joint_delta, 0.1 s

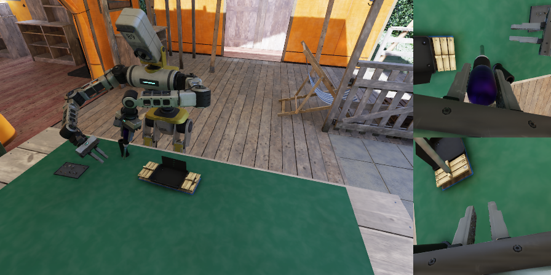R joints 61 45 -75 85 -65 58 -52, 478 -97 112, -2 75 -66, 96 -16 -21, 20. L joints 102 33 -94 100 -73 75 53, 442 49 263, 2 -30 -95, -22 -93 29, 35. Torso joints 404. Base. Camera 1111 638 852, -78 -23 -59, -30 95 2

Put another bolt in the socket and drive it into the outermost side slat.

R536517469498491518682490 L542498462585488543582465 T502 B500500500
